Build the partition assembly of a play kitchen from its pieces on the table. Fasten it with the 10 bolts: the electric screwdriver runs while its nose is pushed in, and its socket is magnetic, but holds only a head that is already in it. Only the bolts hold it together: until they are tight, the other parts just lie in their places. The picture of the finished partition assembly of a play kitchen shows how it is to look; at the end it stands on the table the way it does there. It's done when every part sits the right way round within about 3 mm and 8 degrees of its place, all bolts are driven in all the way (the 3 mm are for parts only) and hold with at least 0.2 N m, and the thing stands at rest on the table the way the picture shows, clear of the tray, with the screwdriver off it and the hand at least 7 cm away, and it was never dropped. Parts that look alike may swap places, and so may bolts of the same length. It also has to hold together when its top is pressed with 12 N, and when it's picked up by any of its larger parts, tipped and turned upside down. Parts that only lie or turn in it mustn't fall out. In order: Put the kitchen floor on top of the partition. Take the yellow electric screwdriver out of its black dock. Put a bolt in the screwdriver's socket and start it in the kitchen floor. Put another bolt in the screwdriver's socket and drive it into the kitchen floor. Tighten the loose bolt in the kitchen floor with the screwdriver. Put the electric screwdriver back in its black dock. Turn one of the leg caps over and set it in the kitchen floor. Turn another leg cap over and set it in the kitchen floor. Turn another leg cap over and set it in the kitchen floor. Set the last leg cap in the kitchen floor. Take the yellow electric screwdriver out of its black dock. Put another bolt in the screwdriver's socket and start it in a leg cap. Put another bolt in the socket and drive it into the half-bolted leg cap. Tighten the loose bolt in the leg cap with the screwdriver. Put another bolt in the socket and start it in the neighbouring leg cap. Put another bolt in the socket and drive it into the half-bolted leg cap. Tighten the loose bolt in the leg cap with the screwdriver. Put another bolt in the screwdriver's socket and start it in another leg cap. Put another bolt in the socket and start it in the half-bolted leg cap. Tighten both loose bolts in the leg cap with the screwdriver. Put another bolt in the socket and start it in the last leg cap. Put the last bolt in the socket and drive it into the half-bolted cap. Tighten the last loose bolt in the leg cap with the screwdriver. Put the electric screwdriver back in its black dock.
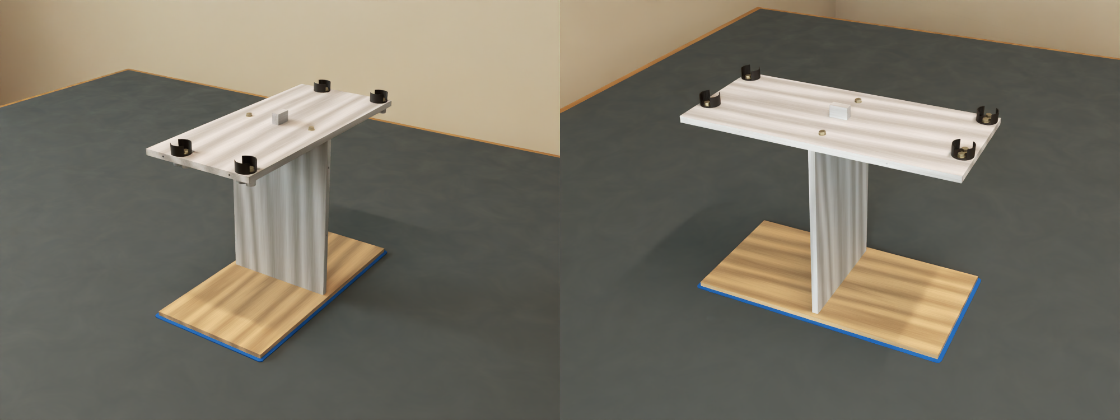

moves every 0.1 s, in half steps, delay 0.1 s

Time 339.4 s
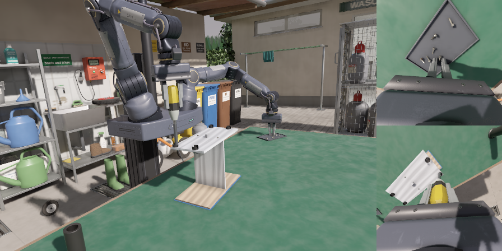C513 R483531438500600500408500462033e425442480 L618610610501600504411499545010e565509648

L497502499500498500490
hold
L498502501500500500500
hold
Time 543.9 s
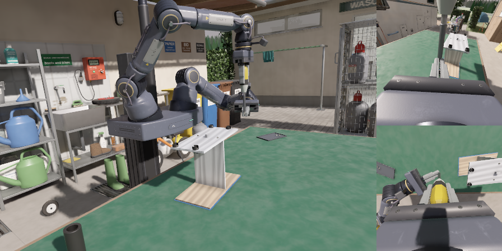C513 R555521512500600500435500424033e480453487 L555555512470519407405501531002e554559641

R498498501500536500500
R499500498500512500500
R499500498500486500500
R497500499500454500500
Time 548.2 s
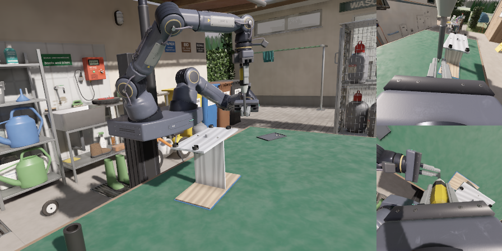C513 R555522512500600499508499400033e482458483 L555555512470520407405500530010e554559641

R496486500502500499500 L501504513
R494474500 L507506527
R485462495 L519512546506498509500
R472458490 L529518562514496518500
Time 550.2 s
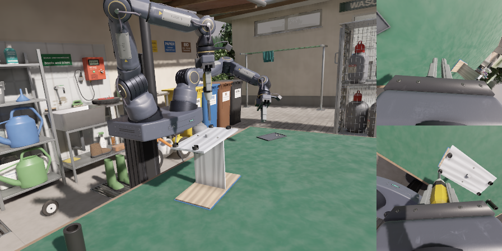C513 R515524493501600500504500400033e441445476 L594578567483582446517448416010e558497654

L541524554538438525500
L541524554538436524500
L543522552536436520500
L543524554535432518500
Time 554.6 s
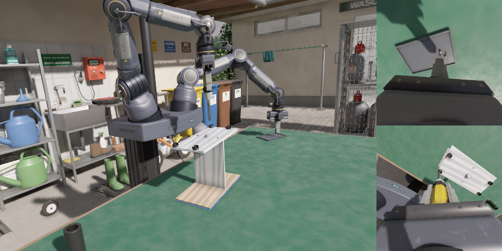C513 R515525493501600500504500400033e441445475 L623604603500600500600500509000e572492628

R495512498
R495510498
R496506500
R496504500
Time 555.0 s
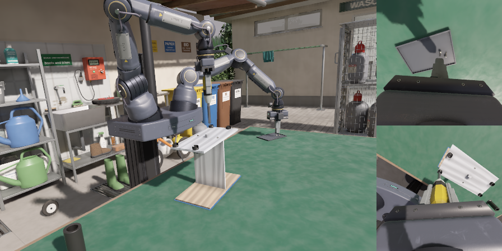C513 R515528492501600500504500400033e441445475 L623604603500600500600500509000e572492628

R497502499
hold
hold
R496502500
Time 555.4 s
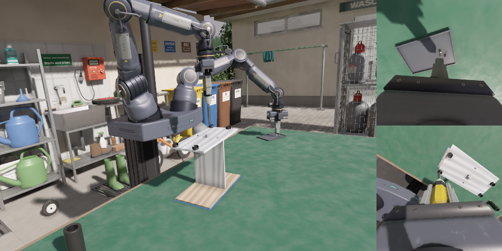C513 R515528492500600500504500400033e442445475 L623604603500600500600500509000e572492628

hold
hold
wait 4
R495500498
hold
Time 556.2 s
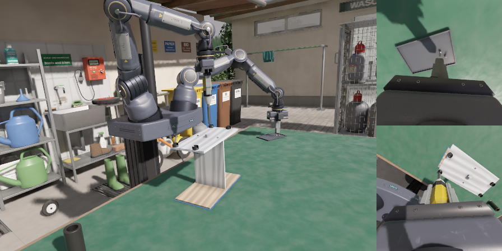C513 R515528492501600500504500400033e441445475 L623604603500600500600500509000e572492628

R494500496
hold
hold
R499496503
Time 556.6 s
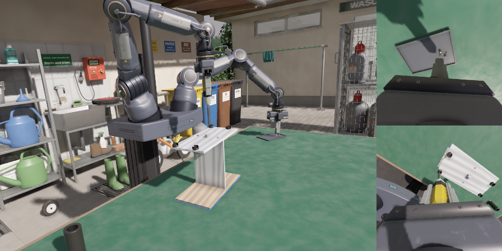C513 R514528492500600500504500400033e441445475 L623604603500600500600500509000e572492628

R500496504
R500496506
R500498504
hold
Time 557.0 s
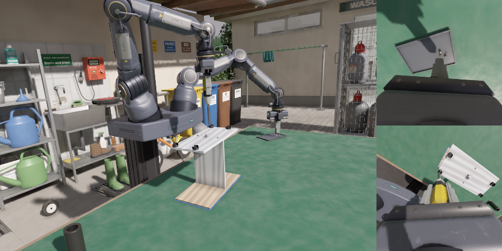C513 R515528493501600500504500400033e442445475 L623604603500600500600500509000e572492628

hold
R495496498
R494498496
hold
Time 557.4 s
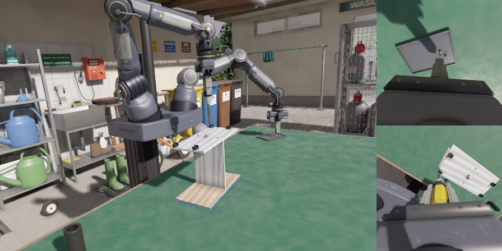C513 R515528493501600500504500400033e442445475 L623604603500600500600500509000e572492628

hold
R497498499
hold
hold
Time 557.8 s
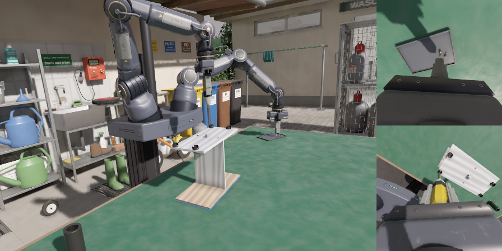C513 R515528492500600500504500400033e442445475 L623604603500600500600500509000e572492628

hold
hold
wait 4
R496500500
R496502500
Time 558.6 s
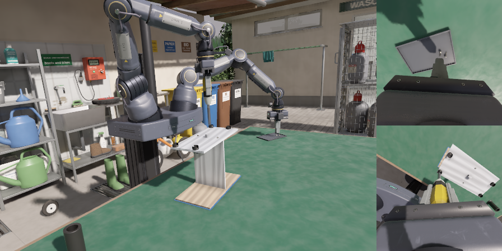C513 R515529492500600500504500400033e442445475 L623604603500600500600500509000e572492628

R497504499
R497504499
R497502499
hold
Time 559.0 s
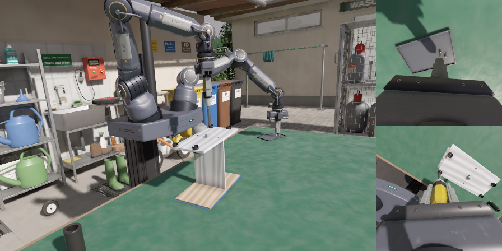C513 R515530492501600500504500400033e442445474 L623604603500600500600500509000e572492628

R497500499
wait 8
R496502500
R496504500
R497506499
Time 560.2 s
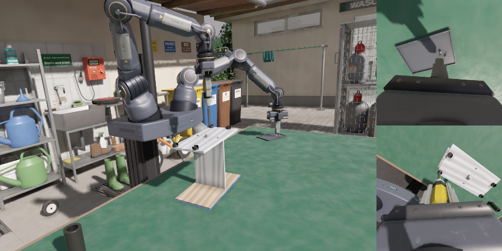C513 R515530492501600500504500400033e442445474 L623604603500600500600500509000e572492628

R497508499
hold
R497506499
R497506499
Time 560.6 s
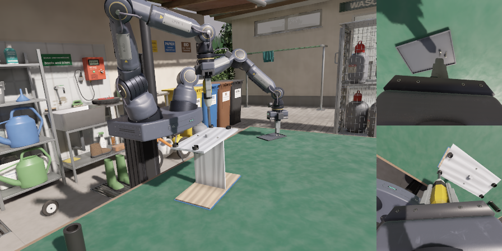C513 R515530492500600500504500400033e442446474 L623604603500600500600500509000e572492628

hold
hold
R496506500
hold
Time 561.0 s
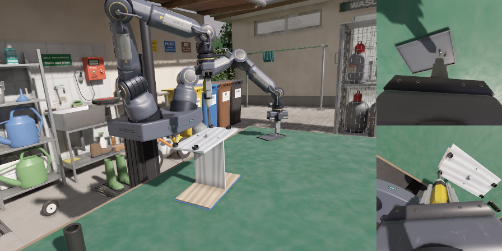C513 R515531492500600500504500400033e442446474 L623604603500600500600500509000e572492628

hold
hold
hold
hold
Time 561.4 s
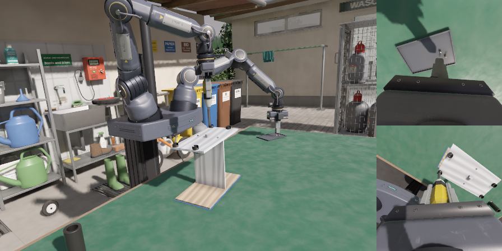C513 R515531492501600500504500400033e442446474 L623604603500600500600500509000e572492628

hold
hold
hold
hold
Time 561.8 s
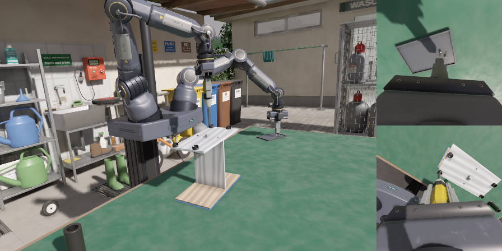C513 R515531492501600500504500400033e442446474 L623604603500600500600500509000e572492628

R497506499
R497508499
R497508499
R496510500
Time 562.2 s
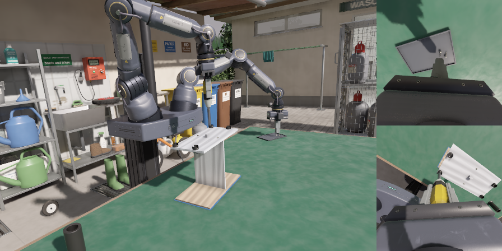C513 R515531492500600500504500400033e443446474 L623604603500600500600500509000e572492628

hold
hold
R497508497
hold
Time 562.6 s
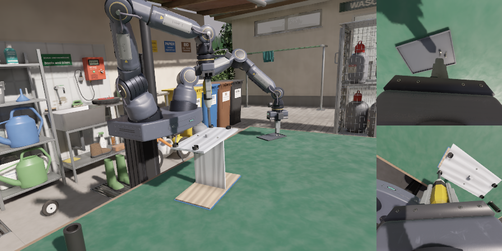C513 R515531492501600500504500400033e443446474 L623604603500600500600500509000e572492628

hold
hold
hold
hold
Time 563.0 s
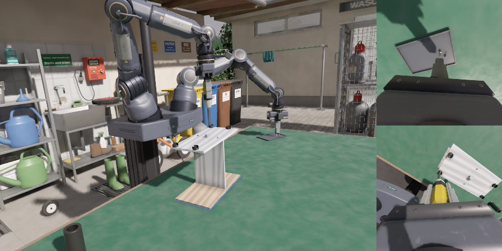C513 R515532492500600501504501400033e443446474 L623604603500600500600500509000e572492628

hold
hold
hold
hold
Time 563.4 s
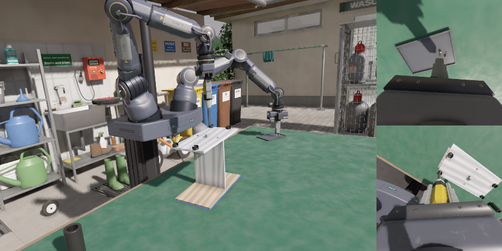C513 R515532492500600501504501400033e443446474 L623604603500600500600500509000e572492628

hold
hold
hold
hold
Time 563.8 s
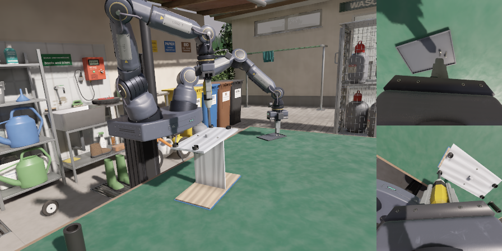C513 R515532492500600501504501400033e443446474 L623604603500600500600500509000e572492628

hold
hold
hold
hold
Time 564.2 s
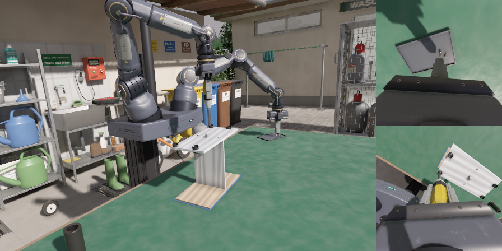C513 R515532492500600501504501400033e443446474 L623604603500600500600500509000e572492628

hold
hold
hold
hold
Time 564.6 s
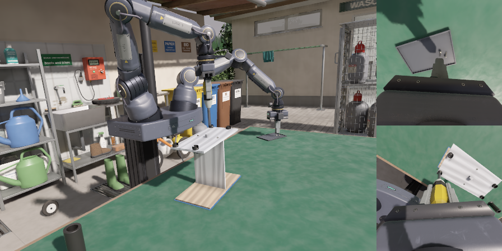C513 R515532492500600501505501400033e443446474 L623604603500600500600500509000e572492628

hold
hold
hold
hold
